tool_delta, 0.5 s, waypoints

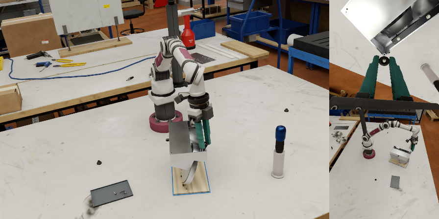R 75 607 935, 8 99 -8, 70 0 71, 21. Camera 818, -4 45 89, 99 10 0

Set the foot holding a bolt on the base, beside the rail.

R501501508499499500479
